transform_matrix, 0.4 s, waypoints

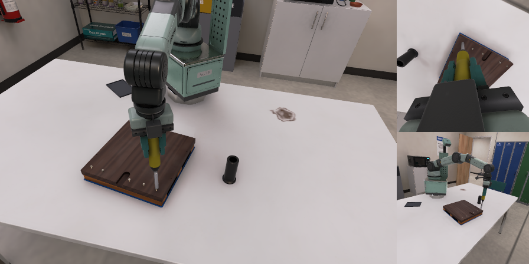R 414 496 228, 0 0 -100, 96 -27 0, 30. Camera 597 930 684, -45 -62 -65, -83 55 5
matrix: 0.272 0.962 -0.001 0.414 0.962 -0.272 0.000 0.496 0.000 -0.001 -1.000 0.228; gripper: 0.030

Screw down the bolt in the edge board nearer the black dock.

matrix: 0.273 0.962 0.000 0.414 0.962 -0.273 0.001 0.496 0.001 0.000 -1.000 0.225; gripper: 0.000
